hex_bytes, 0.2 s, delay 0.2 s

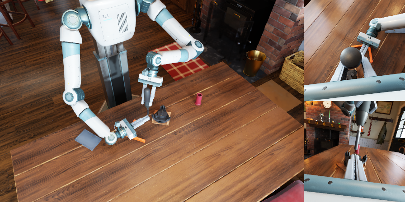R -50 1128 845, 83 -2 56, 56 0 -83, 2. L -45 972 840, -17 87 -46, -94 0 35, 37. Base. Camera 1220, -1 75 66, 100 2 0

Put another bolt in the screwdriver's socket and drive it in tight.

800800800800800800FFF7DF7FB83C800800800FFF800800800
